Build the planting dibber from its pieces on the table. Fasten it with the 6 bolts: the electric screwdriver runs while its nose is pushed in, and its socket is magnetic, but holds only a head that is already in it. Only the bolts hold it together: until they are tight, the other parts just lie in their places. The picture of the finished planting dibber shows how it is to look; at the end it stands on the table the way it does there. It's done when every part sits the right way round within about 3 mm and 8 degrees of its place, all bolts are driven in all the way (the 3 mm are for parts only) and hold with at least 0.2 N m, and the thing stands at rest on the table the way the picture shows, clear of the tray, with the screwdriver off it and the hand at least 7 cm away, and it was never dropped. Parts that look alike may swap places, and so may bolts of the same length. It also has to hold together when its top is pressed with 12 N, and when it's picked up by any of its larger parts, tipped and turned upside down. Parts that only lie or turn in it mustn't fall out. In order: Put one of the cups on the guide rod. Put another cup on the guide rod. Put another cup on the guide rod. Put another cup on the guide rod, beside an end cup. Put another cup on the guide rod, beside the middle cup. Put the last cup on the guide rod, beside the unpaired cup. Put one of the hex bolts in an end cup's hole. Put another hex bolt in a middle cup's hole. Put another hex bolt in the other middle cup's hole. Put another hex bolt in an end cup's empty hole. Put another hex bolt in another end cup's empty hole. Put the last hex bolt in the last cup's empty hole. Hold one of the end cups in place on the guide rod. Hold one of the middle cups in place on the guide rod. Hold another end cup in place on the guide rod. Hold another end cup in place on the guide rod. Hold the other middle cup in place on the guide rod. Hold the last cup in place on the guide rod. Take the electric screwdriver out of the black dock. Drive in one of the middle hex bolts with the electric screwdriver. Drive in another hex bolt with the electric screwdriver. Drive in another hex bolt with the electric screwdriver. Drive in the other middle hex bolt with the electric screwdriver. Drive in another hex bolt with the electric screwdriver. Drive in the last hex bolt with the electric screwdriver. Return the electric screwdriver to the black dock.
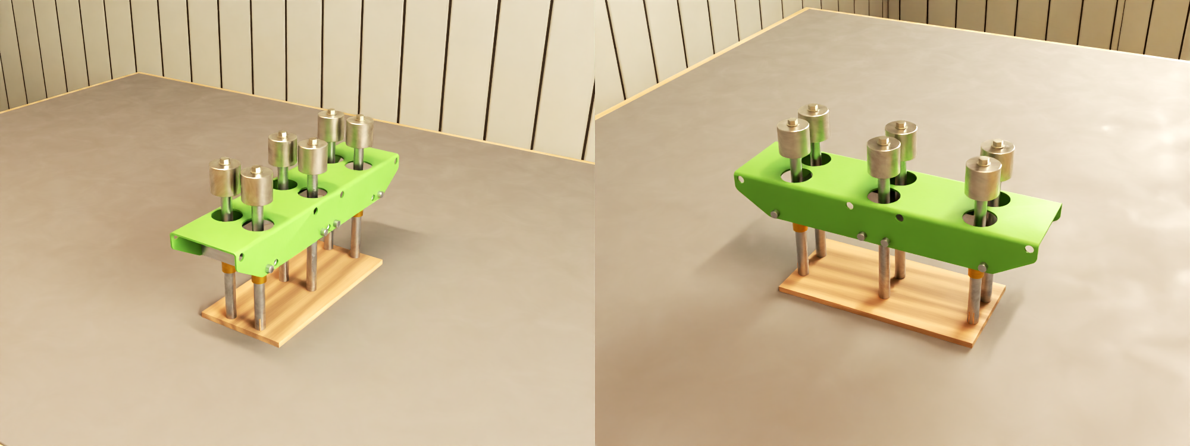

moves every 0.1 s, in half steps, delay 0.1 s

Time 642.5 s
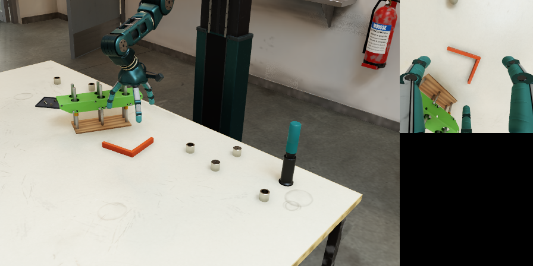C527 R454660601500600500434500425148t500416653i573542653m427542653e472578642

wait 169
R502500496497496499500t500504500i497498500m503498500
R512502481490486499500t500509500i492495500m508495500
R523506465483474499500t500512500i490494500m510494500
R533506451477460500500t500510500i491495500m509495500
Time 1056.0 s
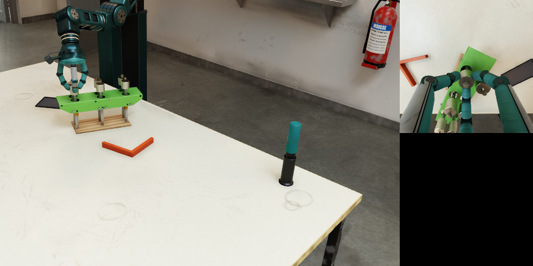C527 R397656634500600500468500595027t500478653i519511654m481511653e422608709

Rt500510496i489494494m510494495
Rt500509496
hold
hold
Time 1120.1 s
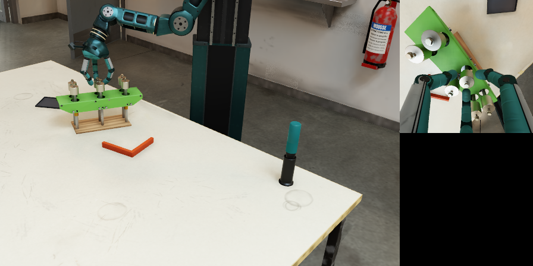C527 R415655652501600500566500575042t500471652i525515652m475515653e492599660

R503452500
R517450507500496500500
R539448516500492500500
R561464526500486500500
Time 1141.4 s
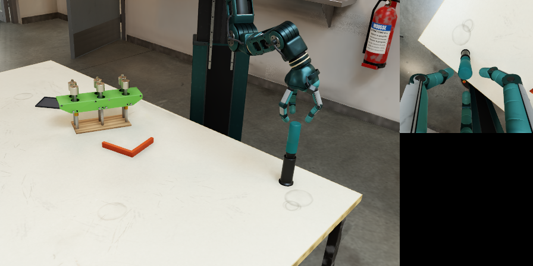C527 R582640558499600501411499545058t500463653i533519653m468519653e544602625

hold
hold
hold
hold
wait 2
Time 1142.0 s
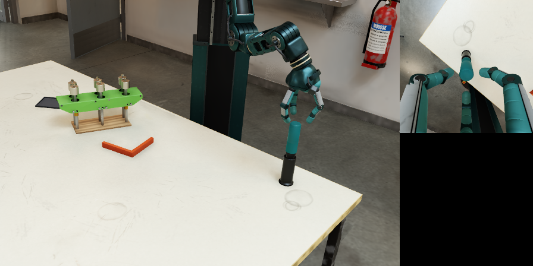C527 R582640558499600501410499544058t500463653i533519653m468519653e544601624

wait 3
Rt500502500i499499500m501500500
R500512500i498499500m502499500
R500528503499502499500
R500544503
R500556500
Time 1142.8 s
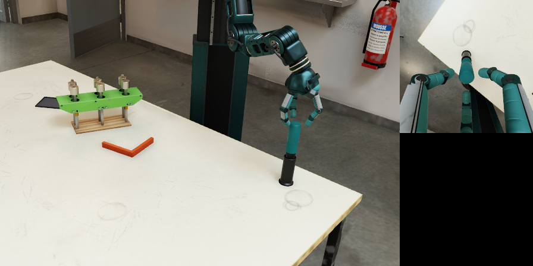C527 R582644558500600500411500545054t500465653i531518653m469518653e544602625

R499566499
R500572497
R501572499
R500568500
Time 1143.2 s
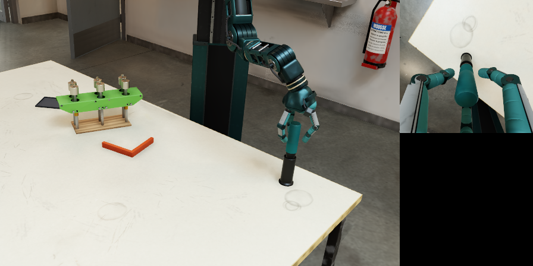C527 R582659558500600501411500545054t500465653i531518653m470517653e543603627

R497556500
R499538501
R500520503
R500508503
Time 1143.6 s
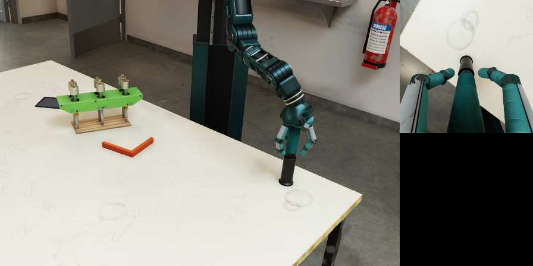C527 R582670558500600500411500545054t500465653i531518653m470517653e543602627

R500502500
Rt500502500i499499500m501500500
Rt500506500i495497500m505497500
Rt500506500
Rt500506500i495497500
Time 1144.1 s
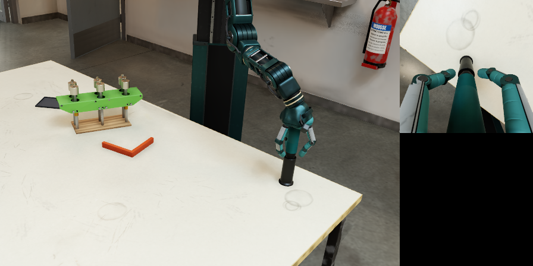C527 R582670558500600500411500545048t500468653i528516653m472516653e543603627

Rt500506500i495497500m505497500
Rt500506500i495497500m505497500
Rt500506500i495497500
Rt500501500i495497500m505497500
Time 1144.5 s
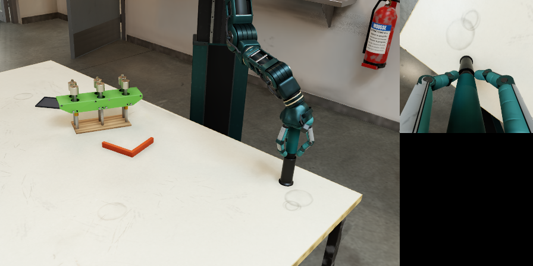C527 R582670558500600500411500545035t500475653i523513653m477513653e543603627

Rt500501499i497499500m505497500
Ri499500499
Rt500510496i489494495m509495496
Rt500524489i473484483m524486484
Rt500535480i461477469m537479470
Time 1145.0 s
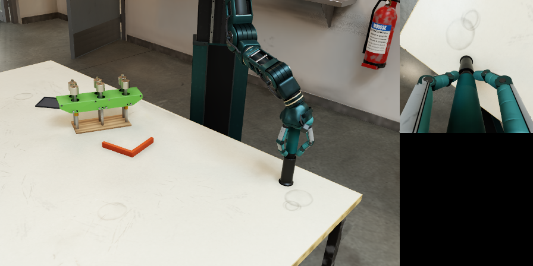C527 R582670558500600500411500545029t500476653i521512653m482511653e543603627

Rt500536477i459476465m539478466
Rt500535478m538478467
hold
hold
hold
Ri460476466
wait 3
Ri460476466
Ri460476466
Ri460476466
Ri460476466
Ri460476466
Ri460476466
Ri460476466
Ri460476466
Ri460476466
Ri460476466
Ri460476466
Ri460476466
Ri460476466
Ri460476466
Ri460476466
Ri460476466
Ri460476466
Ri460476466
Ri460476466
Ri460476466
Ri460476466
Ri460476466
Ri460476466
Ri460476466
Ri460475466
R500484500i460475466
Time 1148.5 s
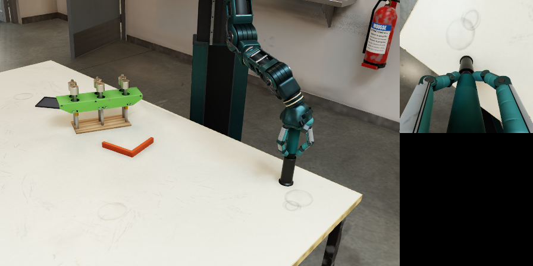C527 R582670558500600500411500545026t500478652i519511652m483510652e543603627

R500466500i460475466
R500452500i460475466
R500450500i460475466
R500452500i461475466
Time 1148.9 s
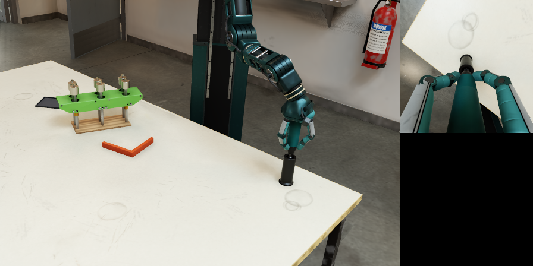C527 R582663558500600500411500545026t500478652i519511652m483510652e543603628

R500454500i461475466
R500454500i461475466
R500452500i461475466
R500452503i461475466
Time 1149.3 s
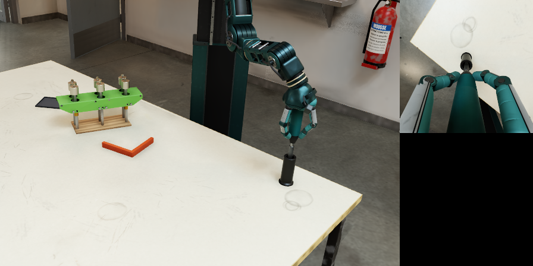C527 R582654558500600500411500545026t500478652i519511652m483510652e543603627

R500454503i461475466
R491458505500504500500i461475466
R478462509500508500500i461475466
R452468524500514500500i461475466
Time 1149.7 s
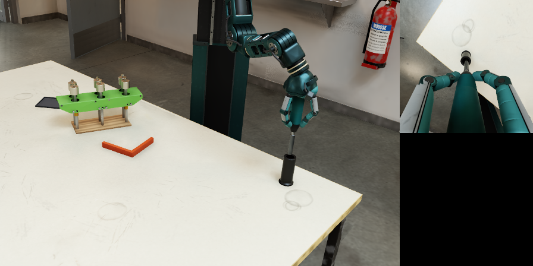C527 R581644559500600500412500547026t500478652i519511652m483510652e543603627

R425472540500522500500i461475466
R408476550500528500500i461475466
R405478553501530501500i461475466
R405480553501532501500i461475466
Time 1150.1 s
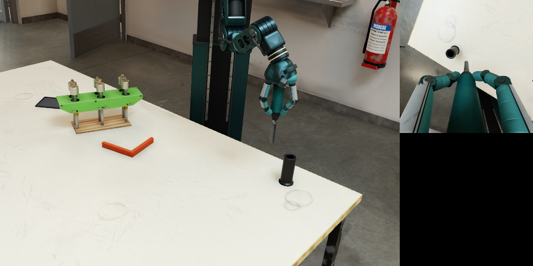C527 R565639567501600499421501561026t500478652i519511652m483510652e537606636

R404480551501532501500i461475466
R402482550501532501500i461475466
R402482552501530501500i461475466
R402484552501530501500i461475466
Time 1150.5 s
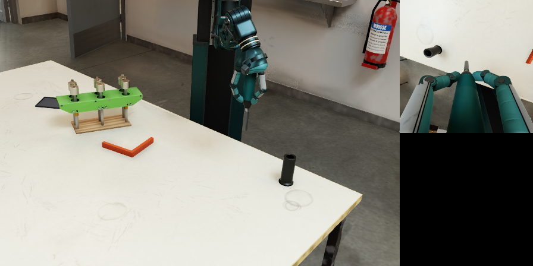C527 R544635578501600499437501578026t500478652i519511652m483510652e532608649

R402484550501532501500i461475466
R404484548501532501500i461475466
R404482548501530501500i461475466
R405482547501530501500i461475466
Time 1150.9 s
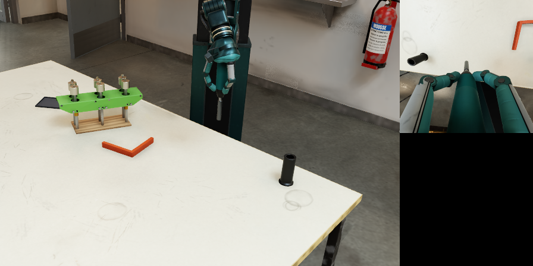C527 R524631588501600499456501590026t500478652i519511652m483510652e532609658

R404482548501532501500i461475466
R402484550501532501500i461475466
R398484554501530501500t501534479i461474466
R398484554501530501500t501534479i461474466
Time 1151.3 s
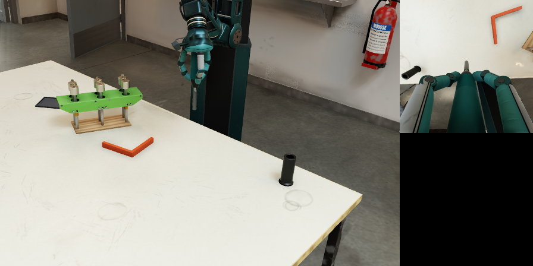C527 R503628599501600499478501598026t500478652i519511652m483510652e533609658

R402482552501532501500t501534479i461474466
R405484553501532501500t501534479i461474466
R405486555501530501500t501534479i461474466
R403486554503530500500t501534479i461474466
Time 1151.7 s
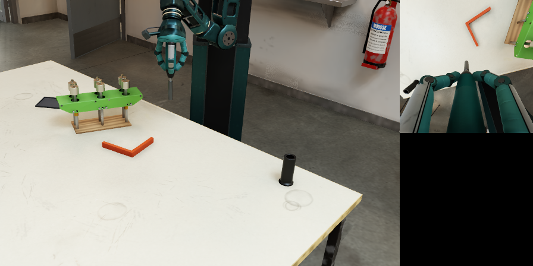C527 R483625610501600499501501600026t500478652i519511652m483510652e528609654

R404486551503532500500t501534479i461474466
R402484550501532501500t501534479i461474466
R402484550501530501500t501534479i461474466
R401486548501530501500t501534479i461474466
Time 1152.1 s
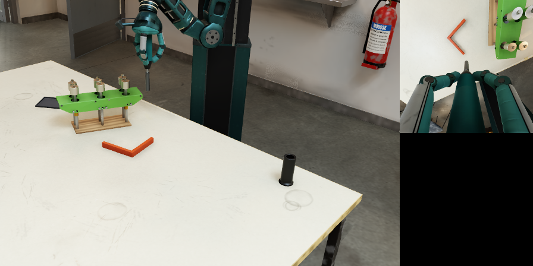C527 R462622621501600499524501597026t500478652i519511652m483510652e516607652

R400490547501532501500t501534479i461474466
R400492547501532501500t501534479i461474466
R398492548501532501500t501534479i461474466
R402492547501530501500t501534478i461474465
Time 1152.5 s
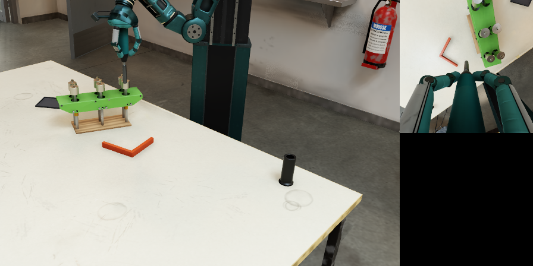C527 R441620631502600499545500589026t500478652i519511652m483510652e502603653

R407492546501530501500t501534478i461474465
R417494542500526503500t501534479i461474466
R430498536500522503500t501534479i461474466
R455506524501514501500t501534479i461474466
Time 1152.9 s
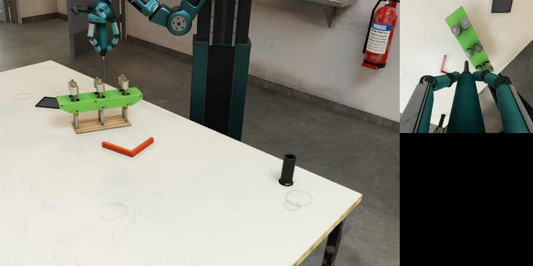C527 R423620641502600499562500578025t500478652i519511652m483510652e490597656

R480512510501508501500t501534479i461474466
R494512502t501534479i461474466
R500504500500500503500t501534479i461474466
Rt501534478i461474465
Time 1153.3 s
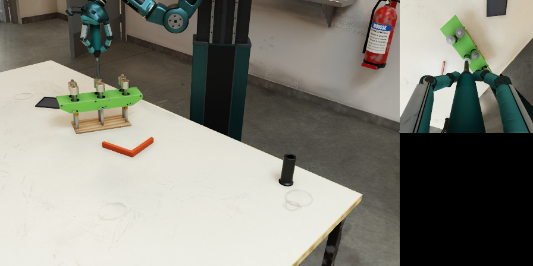C527 R418622643502600500567499575025t500478652i519511652m483510652e487596657

Rt501534478i461474465
Rt501534479i461474466m537479468
Rt501534479i461474466
Rt501534479i461474466
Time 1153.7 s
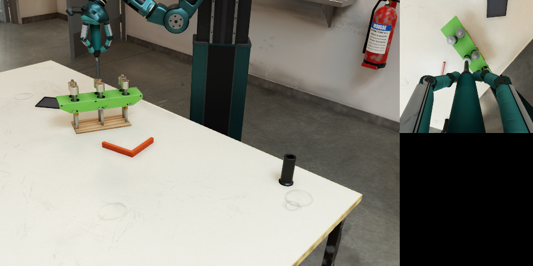C527 R418622643501600499566500575025t500478652i519511652m483510652e487596657

Rt501534478i461473465
Rt501534478i461473465m537479468
Rt501534479i461473465m537479468
Rt501534479i461473465m537479468
Rt501534478i461473465m537479468
Rt501535478i461473465m537479468
Rt501535478i461473465m537479468
Rt501534478i461473465m537479468
Rt501534479i461473465m537479468
Rt501535478i461473465m537479468
R504500499t501535478i461473465m537479468
R508504500t501535478i461473465m537479468
R508506500t501534479i461473465
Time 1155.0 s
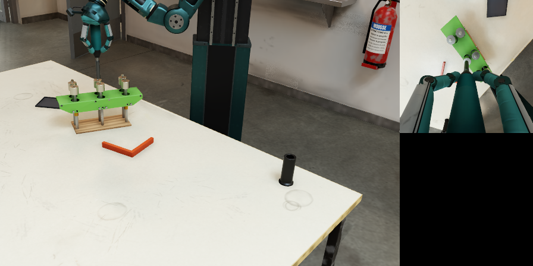C527 R418622643501600499566500575025t500478652i519511652m483510652e487596657

R504504499t501534479i461473465
R500502500t501535478i461473464m537479468
R500502500t501535478i461473464m537479468
R501502501t501535478i461473464m537479468
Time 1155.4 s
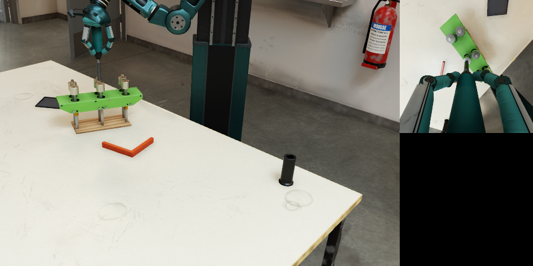C527 R419624643501600499566500575025t500478652i519511652m483510652e489597657

R501502501t501534479i461473465m537480469
R501500501t501534479i461473465
R503500503t501535478i461473464
Rt501535478i461473464
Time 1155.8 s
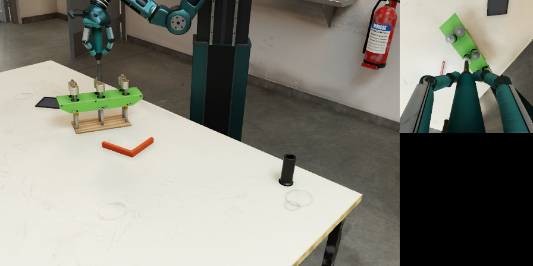C527 R419625643501600499566500575025t500478652i519511652m483510652e489597657

R501498504t501535479i461473465
R501500504t501534479i461473465
Rt501534479i461473465
R503502500t501535478i461473464
